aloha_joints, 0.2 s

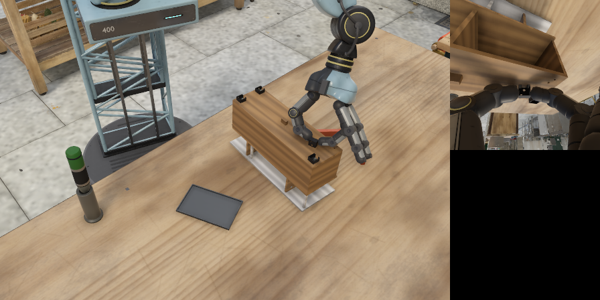R joints -29 46 6 87 -45 53 31, 781 301 934, 31 -39 -87, 84 54 6, 17, tips 0 -22 158, 30 121 160, 0 19 160, -30 121 160. Torso joints 504. Base. Camera 1377 -184 1638, -65 28 -71, 39 92 0
[-0.504, 0.809, 0.104, 1.521, -0.782, 0.923, 0.543, 0.11, 0.000, -0.022, 0.158, 0.030, 0.121, 0.160, 0.000, 0.019, 0.160, -0.030, 0.121, 0.160, 0.504, 0.000, 0.000, 0.000]

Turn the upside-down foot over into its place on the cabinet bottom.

[-0.503, 0.803, 0.106, 1.520, -0.779, 0.928, 0.538, 0.10, 0.000, -0.021, 0.158, 0.030, 0.116, 0.164, 0.000, 0.017, 0.159, -0.030, 0.117, 0.164, 0.504, 0.000, 0.000, 0.000]
